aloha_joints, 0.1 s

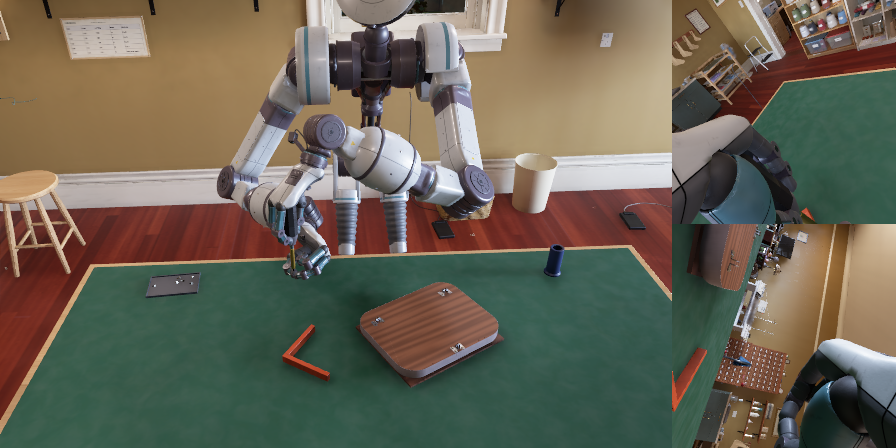R joints 18 35 -22 127 -42 -38 -5, 663 -249 931, 81 -55 -18, 58 77 26, 0, tips 24 50 133, 28 63 135, 9 56 80. L joints 83 3 -56 101 38 -93 34, 661 -247 1062, 0 0 -100, -78 62 0, 21, tips 24 -38 153, 34 -78 154, 8 -80 154. Torso joints 475. Base. Camera 1793 -144 1795, -85 0 -53, 2 100 -3
[1.457, 0.059, -0.981, 1.769, 0.662, -1.627, 0.591, 0.18, 0.024, -0.038, 0.153, 0.034, -0.078, 0.154, 0.008, -0.080, 0.154, 0.320, 0.602, -0.381, 2.215, -0.727, -0.667, -0.084, 0.00, 0.024, 0.050, 0.133, 0.028, 0.063, 0.135, 0.009, 0.056, 0.080, 0.475, 0.000, 0.000, 0.000]

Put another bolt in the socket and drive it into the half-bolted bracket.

[1.458, 0.059, -0.981, 1.770, 0.662, -1.629, 0.591, 0.05, 0.025, -0.064, 0.144, 0.032, -0.067, 0.150, 0.008, -0.067, 0.149, 0.319, 0.603, -0.381, 2.216, -0.727, -0.667, -0.084, 0.00, 0.025, 0.053, 0.131, 0.029, 0.061, 0.133, 0.009, 0.056, 0.081, 0.475, 0.000, 0.000, 0.000]
